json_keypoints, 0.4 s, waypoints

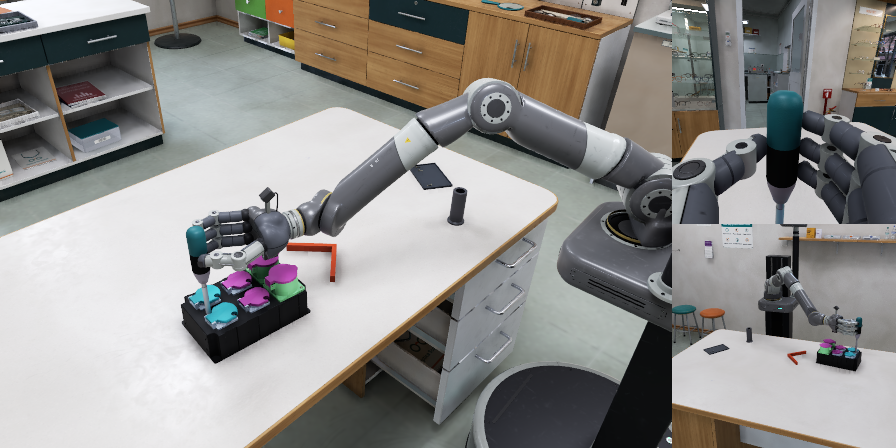R 641 718 241, 31 95 0, 95 -31 0, 29, tips 0 -28 176, 30 25 178, 0 25 178, -30 25 177. Base. Camera -129 1197 915, 55 -61 -57, -74 -67 1
{"arm": {"points": [604.4, 603.7, 240.5, 617.6, 725.5, 241.1, 664.7, 710.3, 240.9], "thumb": [0.0, -27.9, 175.6], "index": [30.3, 24.8, 177.7], "middle": [0.0, 24.9, 177.6], "ring": [-30.3, 25.2, 177.2]}, "base": [0.0, 0.0, 0.000]}

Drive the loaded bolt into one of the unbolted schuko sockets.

{"arm": {"points": [602.2, 602.8, 240.5, 622.4, 722.3, 241.1, 655.5, 711.7, 241.0], "thumb": [0.0, -4.5, 167.3], "index": [30.3, 10.9, 172.8], "middle": [0.0, 10.9, 172.9], "ring": [-30.3, 12.6, 172.6]}}
